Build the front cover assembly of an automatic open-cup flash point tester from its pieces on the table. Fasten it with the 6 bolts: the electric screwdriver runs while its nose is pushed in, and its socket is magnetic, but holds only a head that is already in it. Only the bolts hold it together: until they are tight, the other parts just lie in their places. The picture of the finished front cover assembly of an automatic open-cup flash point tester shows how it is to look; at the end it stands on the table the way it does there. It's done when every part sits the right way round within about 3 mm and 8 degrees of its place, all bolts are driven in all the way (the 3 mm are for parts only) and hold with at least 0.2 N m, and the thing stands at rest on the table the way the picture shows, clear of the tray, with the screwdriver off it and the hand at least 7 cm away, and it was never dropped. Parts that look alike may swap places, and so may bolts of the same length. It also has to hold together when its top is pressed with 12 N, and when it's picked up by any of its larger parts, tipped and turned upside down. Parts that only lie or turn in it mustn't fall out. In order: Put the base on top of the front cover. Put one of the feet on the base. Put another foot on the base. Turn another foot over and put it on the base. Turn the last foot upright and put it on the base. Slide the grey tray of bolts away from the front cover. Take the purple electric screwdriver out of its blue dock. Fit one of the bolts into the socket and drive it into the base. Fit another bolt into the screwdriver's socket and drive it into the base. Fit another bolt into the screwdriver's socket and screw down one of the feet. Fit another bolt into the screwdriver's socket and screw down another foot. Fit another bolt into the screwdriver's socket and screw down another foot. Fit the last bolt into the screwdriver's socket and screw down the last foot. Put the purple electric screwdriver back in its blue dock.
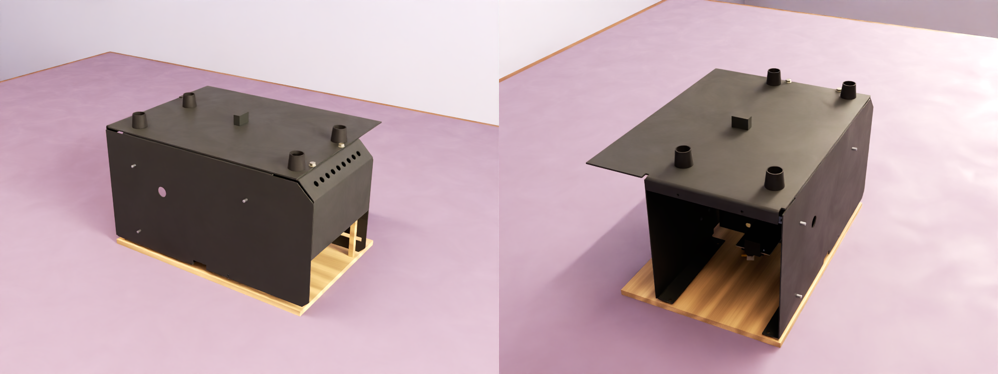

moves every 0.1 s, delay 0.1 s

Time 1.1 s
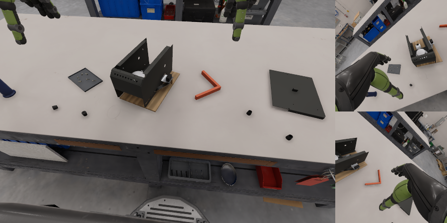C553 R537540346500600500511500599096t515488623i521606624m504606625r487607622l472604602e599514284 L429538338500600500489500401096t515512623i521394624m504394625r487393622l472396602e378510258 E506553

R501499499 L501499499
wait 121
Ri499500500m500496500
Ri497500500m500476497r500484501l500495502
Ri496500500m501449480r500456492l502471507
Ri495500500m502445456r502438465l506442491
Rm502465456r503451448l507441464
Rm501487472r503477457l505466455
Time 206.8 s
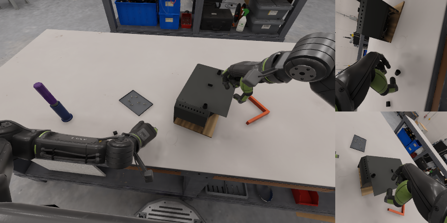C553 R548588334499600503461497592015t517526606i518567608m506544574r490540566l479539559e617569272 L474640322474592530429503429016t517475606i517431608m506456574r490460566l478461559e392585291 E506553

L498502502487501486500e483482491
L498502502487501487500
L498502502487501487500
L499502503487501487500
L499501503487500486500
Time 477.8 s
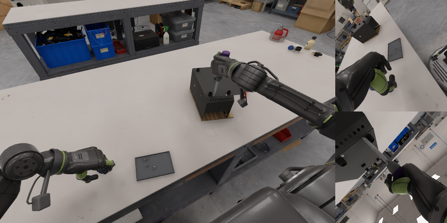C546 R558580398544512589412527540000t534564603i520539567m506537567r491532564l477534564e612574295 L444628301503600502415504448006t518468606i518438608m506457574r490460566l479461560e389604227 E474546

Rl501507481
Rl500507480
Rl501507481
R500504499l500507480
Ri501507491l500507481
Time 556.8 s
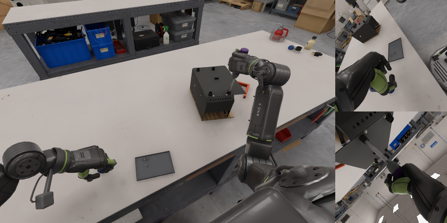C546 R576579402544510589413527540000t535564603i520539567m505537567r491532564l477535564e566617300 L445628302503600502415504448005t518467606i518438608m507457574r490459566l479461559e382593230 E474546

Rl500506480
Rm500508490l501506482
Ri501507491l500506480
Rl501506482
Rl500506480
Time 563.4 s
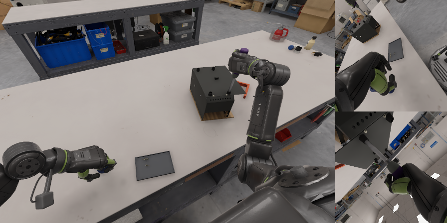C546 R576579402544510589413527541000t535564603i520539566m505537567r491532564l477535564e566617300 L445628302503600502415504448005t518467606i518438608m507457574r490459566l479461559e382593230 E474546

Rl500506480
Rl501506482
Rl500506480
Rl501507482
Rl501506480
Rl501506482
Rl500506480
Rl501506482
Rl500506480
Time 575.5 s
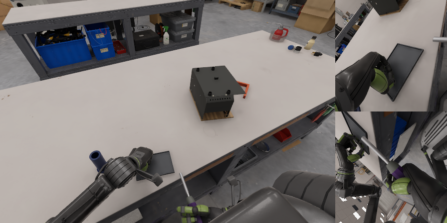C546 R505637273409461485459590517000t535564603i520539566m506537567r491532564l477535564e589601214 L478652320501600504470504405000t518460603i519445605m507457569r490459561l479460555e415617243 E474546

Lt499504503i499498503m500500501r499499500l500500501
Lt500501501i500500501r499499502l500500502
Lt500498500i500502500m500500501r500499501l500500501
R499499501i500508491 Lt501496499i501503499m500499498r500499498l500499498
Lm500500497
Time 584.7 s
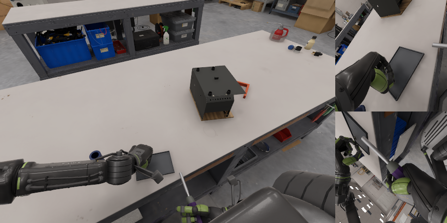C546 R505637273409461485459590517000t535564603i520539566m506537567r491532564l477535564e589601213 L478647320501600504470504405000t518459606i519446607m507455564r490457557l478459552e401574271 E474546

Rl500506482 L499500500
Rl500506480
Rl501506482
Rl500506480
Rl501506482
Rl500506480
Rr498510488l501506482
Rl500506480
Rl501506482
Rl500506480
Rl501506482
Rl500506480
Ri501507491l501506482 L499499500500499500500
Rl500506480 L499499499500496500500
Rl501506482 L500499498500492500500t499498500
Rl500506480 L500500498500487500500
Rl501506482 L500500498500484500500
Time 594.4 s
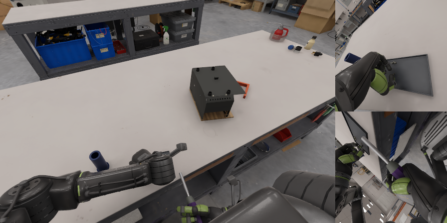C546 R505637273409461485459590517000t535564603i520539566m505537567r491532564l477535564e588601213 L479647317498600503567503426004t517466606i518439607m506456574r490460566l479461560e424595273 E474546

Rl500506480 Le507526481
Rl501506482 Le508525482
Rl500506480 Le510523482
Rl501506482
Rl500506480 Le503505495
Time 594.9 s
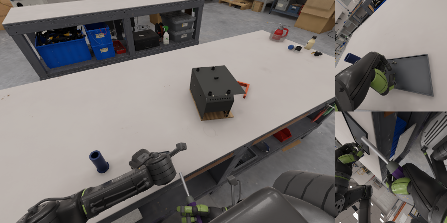C546 R505637273409461485459590517000t535564603i520539566m505537567r491532564l477535564e588601213 L478647317498600502567503426004t517466606i518439607m506456574r490460566l479461560e428608263 E474546

Rl501506482
R499499500l500506480 L499500500
Rl501506482
Rl500506480
Rl501506482
Rl500506480
Rl501506482
Rl500506480
Rl500506482
Rl500506480
Rl501506482
Rl500506480
Rl501506482
Rl500506480
Rl501506482
Rl500506480
Rr498510487l501506482 L499499499500501500500t500501500i499499500
Rl500506480 L500499498500505500500
Rl501506482 L501499497500509500500i500499500
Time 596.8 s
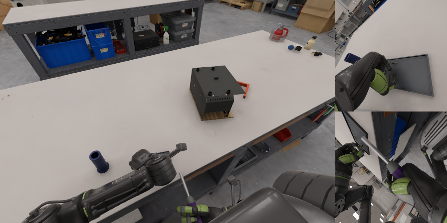C546 R505637273409461485459590517000t535564603i520539566m505537567r491532564l477535564e588601213 L478647317498600503566504425004t517467606i518439608m506456574r490460566l479461560e428609262 E474546

Rl500506480 L502498495500513499500
Rl501506482 L503497494500516499500
Rl500506480 L503498493500518500500
Rl501506482 L503498494500518500500
Rl500506480 L502498494500518500500
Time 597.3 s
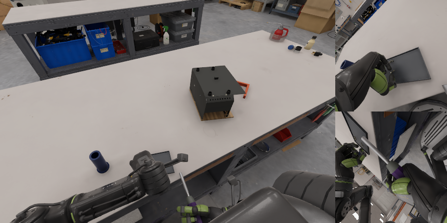C546 R505637273409461485459590517000t535564603i520539566m505537567r491532564l477535564e589601213 L480647314498600503543504410005t517467606i518438608m506456574r490460566l479461560e420608260 E474546

Rl500506482 L502498494499518500500e482491499
Rl500506480 L502498494499518499500
Rl501506482 L502498494500518499500
Rl500506480 L502498494500517500500
Rl501506482 L503497494500517500500
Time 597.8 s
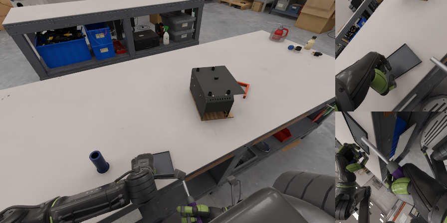C546 R505637273409461485459590517000t535564603i520539566m505537567r491532564l477535564e589601213 L482646310500600503510503401005t517467606i518438608m506456574r490460566l479461560e411604259 E474546

Rl500506480 L503498495500518499500e484489500
Rl501506482 L501498496500518499500
Rr499510488l500506480 L501498496500518500500
Rl501506482 L502498496500518500500
Rl500506480 L501498497500517499500
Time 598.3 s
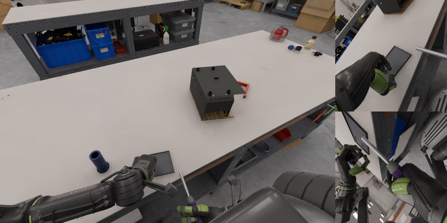C546 R505637273409461485459590517000t535564603i520539566m505537567r491532564l477535564e589601213 L484645308500600503475503403005t517467606i518438608m506456574r490460566l479461560e403597259 E474546

Rl501506482 L501498497500517499500
Rl500506480 L500498498500518500500
Rl501506482 L500499499500518500500e490482504
Rl500506480 L500499500500518500500
Rl501506482 L500498501499517500500
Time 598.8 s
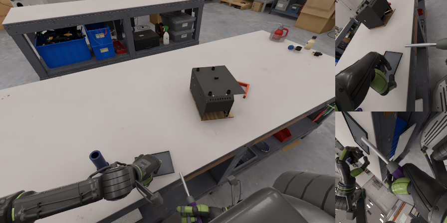C546 R505637273409461485459590517000t535564603i520539566m505537567r491532564l477535564e589601213 L485644307501600503447503415005t517467606i518438608m506456574r490460566l479461560e398591260 E474546

Rl500506480 L500499501499518499500
Rl501506482 L499499502500518499500
Rl500506480 L499499502500518500500
Rl501506482 L499499502500518500500
Rl500506480 L499499503500517499500
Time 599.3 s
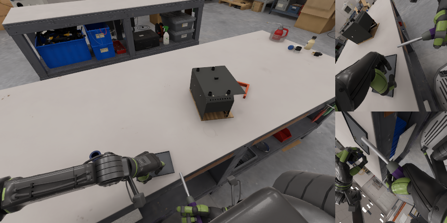C546 R505637273409461485459590517000t535564603i520539566m505537567r491532564l477535564e589601213 L485644307502600502422503438005t517467606i518438608m506456574r490460566l479461560e395581264 E474546

Rl501506482 L498499504500517500500
Rl500506480 L497499505500518500500
Rl500506482 L497499506499518500500e506480512
Rl500506480 L496499506499518500500
Rl501506482 L496499507500518500500
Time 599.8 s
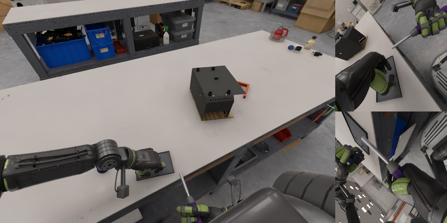C546 R505637273409461485459590517000t535564603i520539566m505537567r491532564l477535564e589601213 L484644310503600501406503467005t517467606i518438608m506456574r490460566l479461560e397570270 E474546

Rl500506480 L497499506500518499500
Rl501506482 L497499506500518499500
Rl500506480 L496499507500518500500
Rl501506482 L497500507500518500500
Rl500506480 L497500507500518500500e514504509
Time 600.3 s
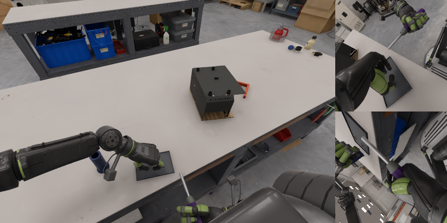C546 R505637273409461485459590517000t535564603i520539566m505537567r491532564l477535564e589601213 L482643314504600500400504504005t517467606i518438608m506456574r490460566l479461560e403575272 E474546

Rl501506482 L497499507500518500500
Rr498510487l500506480 L496498508501518500500
Rl501506482 L496499507500518500500
Rl500506480 L496500507500518500500
Rl501506482 L497500506500517500500
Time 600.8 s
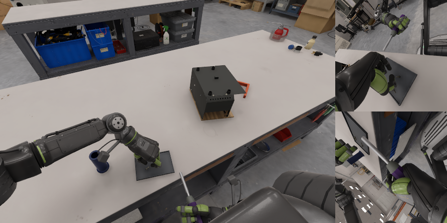C546 R505637273409461485459590517000t535564603i520539566m505537567r491532564l477535564e589601213 L481643318504600499406504534005t517467606i518438608m506456574r490460566l479461560e410576276 E474546

Rl500506480 L498499505500513500500
Rl501506482 L498499503500509501500
Rl500506480
Rm499509491l501506482
Rl500506480 L499499500500500500500
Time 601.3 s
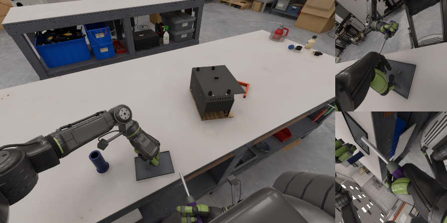C546 R505637273409461485459590517000t535564603i520539566m505537567r491532564l477535564e589601213 L480643320503600498416503554005t517467606i518438608m506456574r490460566l479461560e417576280 E474546

Rl500506482
Rl500506480
Rr499510487l501506482
Rl500506480 L499500499
Rl501506482
Rl500506480
Rm500509490l501506482
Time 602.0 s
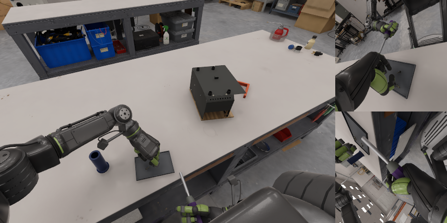C546 R505637273409461485459590517000t535564603i520539566m505537567r491532564l477535564e589601213 L480643320503600498416504554005t517467606i518438608m506456574r490460566l479461560e418577280 E474546

Rl500506480
Rl501506482
Rl500506480
Rl501506482
Rl500506480
Rl501506482
Rl500506480
Rm500508490l501506482
Rl500506480
Rl501506482
Rl500506480
Rl501506482
Rl500506480
Ri500508491l501506482
Rl500506480
Rl501506482
Rl500506480
Rl501506482
Rm499508490l500506480
Rr498510488l500506482 L499501499501498500500
Rl500506480 L498503497501495499500e493499497
Rl501506482 L497506495500493499500
Rl500506480 L496508494500491500500
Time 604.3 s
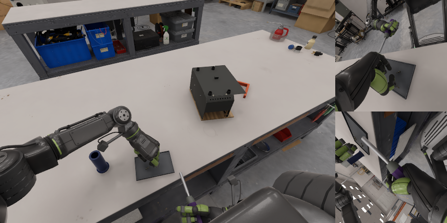C546 R505637273409461485459590517000t535564603i520539566m505537567r491532564l476535564e588601213 L479645319504600499413504549005t517467606i518438608m506456574r490460566l479461560e415577278 E474546

Rl501506482 L497509494500492500500
Rl500506480 L498506497500495500500
Ri501507490l501506482 L499506498
Rl500506480 L499507499
Rr499510488l501506482 L499506500
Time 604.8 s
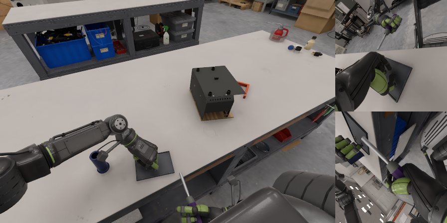C546 R505638273409461485459590517000t535564603i520539566m505537567r491532564l477535564e589601213 L479649317503600499409503541005t517467606i518438608m506456574r490460566l479461560e412579276 E474546

Rl500506480
Rl501506482
Rl500506480
Rl501506482
Rl500506480
Rl501506482
Rl500506480 L499501499
Rl501506482 L499502499
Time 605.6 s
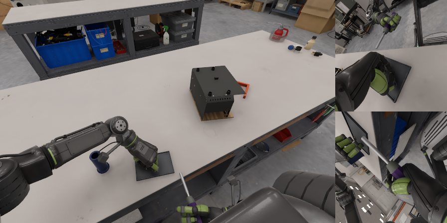C546 R505638273409461485459590517000t535564603i520539566m505537567r491532564l477535564e589601213 L479651318503600499409503541005t517467606i518438608m506456574r490460566l479461560e413580276 E474546

Ri501508491m500509490l500506480 L499503500
Rl501506482 L499503500t500499500i500501500
Rl500506480 L499503499t500497499i500503499m500500498r500500498l500499499
Rl501506482 Lt501494498i501505498m500500497r500500497l500500497
Rl500506480 Li501505498m500500497l501500497
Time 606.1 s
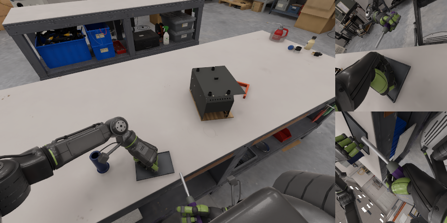C546 R505638273409461485459590517000t535564603i520539566m506537567r491532564l477535564e589601213 L479652318503600499409503541003t517465605i518440607m506456573r490460565l479461559e413581276 E474546

Rl501506482 Lm500500497r500500497l501500497
Rl500506480 L499502500t500498500i500502500m500500497r500500497l501499497
Rl501506482 Lm500500497
Rl500506480 L499502499t500498500i500502500m500500497r500500497l500500498
Rl501506482 Li500502501m500500497r500500497l500500498
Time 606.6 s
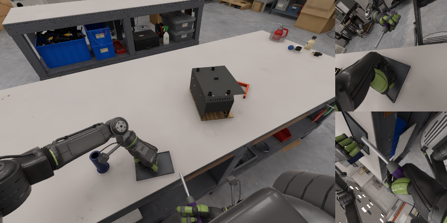C546 R505638273409461485459590517000t535564603i520539566m506537567r491532564l477535564e589601213 L479652318503600499409504541000t518460603i519445604m506456568r491460560l479460554e413581276 E474546

Rl500506480 Lt500498500i500502501m500500497l500500498
Rl501506482 L499503500i500502501m500500497r499499498
Ri500508491l500506480 Lt500497499i500502500m500500497l500499499
Rl501506482 L498503500m500499498l500499499
Rl500506480 Li500503500r500499499
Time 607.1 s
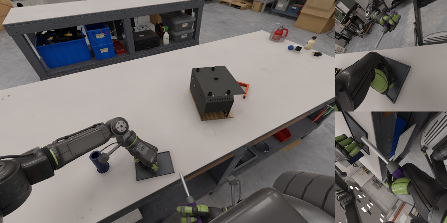C546 R505638273409461485459590517000t535564603i520539566m506537567r491532564l477535564e589601213 L479652318504600499409504541000t518460604i519445605m507456563r490459557l479459552e413581276 E474546

Rl501506482 L498502500l500499499
Rl500506480 Lr500499499
Rl501506482 Lr500499499
Rl500506480 Lt500496499
Rl501506482 Lr500498499
Rl500506480
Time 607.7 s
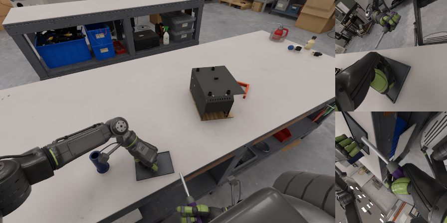C546 R505638273409461485459590517000t535564603i520539566m506537567r491532564l477535564e588601213 L479652318504600499409504541000t518459604i519446605m507455563r490458556l478458551e413581276 E474546

Rl500506482 Lt500497499
Rr498510487l500506480 Lt500499500i500501500m500500501r500501501l500500501e514557475
Rl501506482 L499502500m500501502r500501502l500501502
Rl500506480 L494497499t500498500i500502500m500501503r500501503
Rl501506482 L495492499
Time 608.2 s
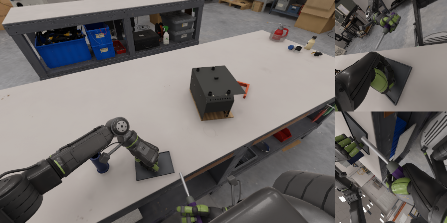C546 R505637273409461485459590517000t535564603i520539566m506537567r491532564l477535564e589601213 L479651318504600499409504541000t518459605i519445606m507456564r490458557l478459552e416595270 E474546

Ri501508491l500506480 L499488500
Rl501506482 L500488500t500497499i501503499m500499499r500500499
Rl500506480 Ll501499499
Rl501506482 L499497499
Rr499510487l500506480 Li500504498m500500499
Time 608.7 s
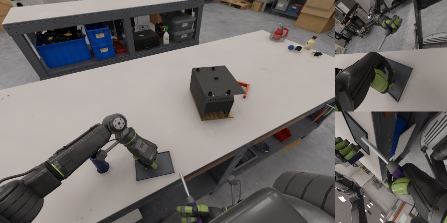C546 R505637273409461485459590517000t535564603i520539566m506537567r491532564l477535564e589601213 L479647317503600499409503541000t518459606i519446607m507455565r490458558l478459552e415593270 E474546

Rl501506482
Rl500506480
Rl501506482 Li501503498
Rl500506480
Rl501506482
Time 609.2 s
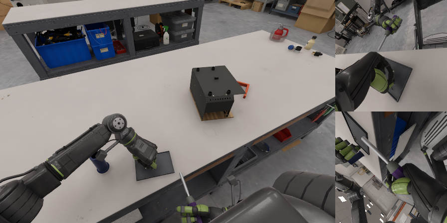C546 R505637273409461485459590517000t535564603i520539566m506537567r491532564l477535564e589601213 L479647317503600499409503541000t518459606i519446607m507455564r490458558l479458552e415593270 E474546

Rl500506480
Rl501506482
Rl500506480
Rl501506482
Rl500506480
Rl501506482
Rl500506480
Rl501506482
Rr499510488l500506480
Rl501506482
Rl500506480
Rl500506482
Rl500506480
Rr498510488l501506482
Rl500506480
Rl501506482
Rl500506480
Rl501506482
Rl500506480
Rl501506482
Rl500506480
Rl501506482
Rl500506480
Rl501506482 Lt501497499
Rl500506480
Rm499508490l501506482
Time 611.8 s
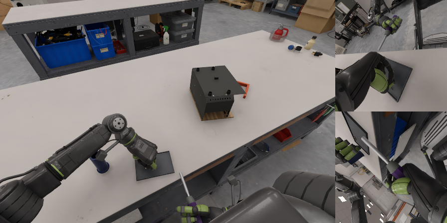C546 R505637273409461485459590517000t535564603i520539566m506537567r491532564l477535564e589601213 L479647317503600499409503541000t518459606i519446607m507455564r490458558l479458552e415594270 E474546

Rl500506480
Rl501506482
Rl500506480
Rl501506482
Rl500506480
Rl501506482
Rl500506480
Rl501506482
Rl500506480
Rl501506482
Rl500506480
Rl501506482
Rl500506480
Rr499510488l501506482
Rl500506480
Rm500509490l501506482
Rl500506480
R495499498l501506482 L501497499500498499500
R487499496500501499500i501507491l500506480 L504493496499493499500
